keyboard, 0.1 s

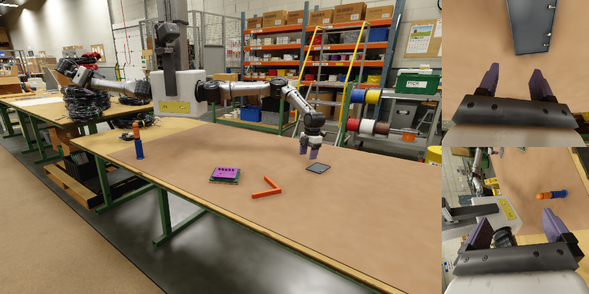R -640 112 1274, 87 50 -6, -49 82 -31, 92. L 418 454 1097, -8 100 -2, 40 1 -92, 58. Base. Camera 537, -1 35 94, 100 2 0

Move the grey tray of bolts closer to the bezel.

L> d13 w5 q3 l1 z14
